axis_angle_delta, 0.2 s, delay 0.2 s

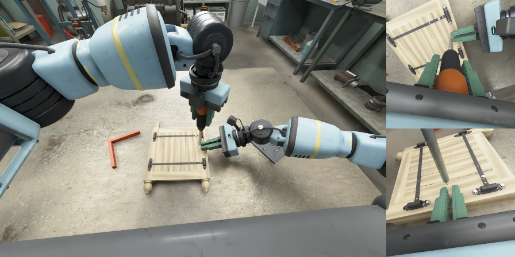R 474 -73 805, 8 90 -44, 100 -9 0, 7. L 474 -56 968, 0 1 -100, -61 -79 0, 37. Base. Head -5 52. Camera 200 -6 1272, 61 -5 -79, -9 -100 0

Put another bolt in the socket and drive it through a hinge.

right position: -0.6 -4.8 3.0; rotation: -0.35 0.83 -0.44 2.5; gripper: 0.9
left position: -4.4 1.2 0.5; gripper: 0.0
base: 0.0 0.0 0.0
